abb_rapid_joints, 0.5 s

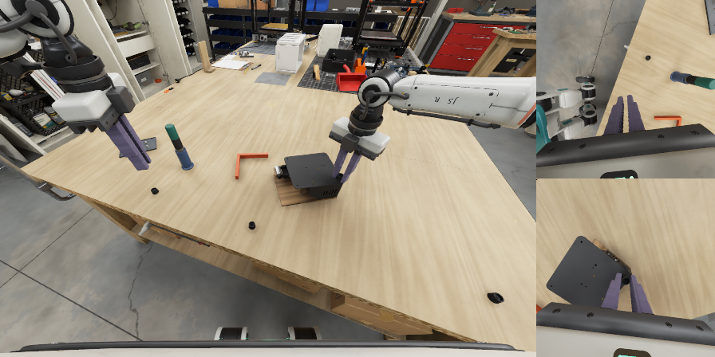R joints 101 38 -108 85 -80 80 94, 525 -225 107, 0 0 -100, -76 -65 0, 20. L joints 105 55 -88 99 -79 103 146, 453 289 232, -1 0 -100, 98 18 -1, 10. Torso joints 306. Base. Head 0 48. Camera 149 0 513, 67 0 -74, 0 -100 0
T_ROB_R: MoveAbsJ [101.3,38.3,-108.1,85.3,-80.0,80.0,93.9], vmax, fine, tool0;
T_ROB_R: g_MoveTo 20.2;
T_ROB_L: MoveAbsJ [105.4,55.0,-88.3,99.3,-78.6,102.7,146.3], vmax, fine, tool0;
T_ROB_L: g_MoveTo 9.5;
Set_torso [305.7];
Set_base [0.0,0.0,0.0];
Set_head [-0.1,48.0];

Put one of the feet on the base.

T_ROB_R: MoveAbsJ [100.8,38.0,-108.3,84.5,-80.2,79.8,93.4], vmax, fine, tool0;
T_ROB_R: g_MoveTo 1.0;
T_ROB_L: g_MoveTo 9.8;
